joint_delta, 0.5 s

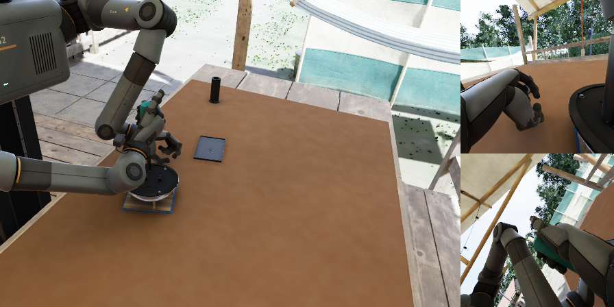R joints 58 38 -85 85 20 67 143, 436 90 1022, -82 45 36, 53 83 16, 0, tips 71 93 78, 24 39 90, 6 27 75, -12 25 69. L joints 100 28 -131 116 -140 96 13, 480 180 797, 64 3 -77, -44 -81 -40, 2, tips 17 -33 108, 25 -59 109, 6 -44 75, -13 -40 67. Torso joints 597. Base. Camera 1050 -610 1478, -36 76 -55, 87 48 10

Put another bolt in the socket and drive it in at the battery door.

R498493498486500510497500t495502501i500498492m500502493r500502493 L500501500499500498499499t500500500i500500500m500500500r500500500 B500500500
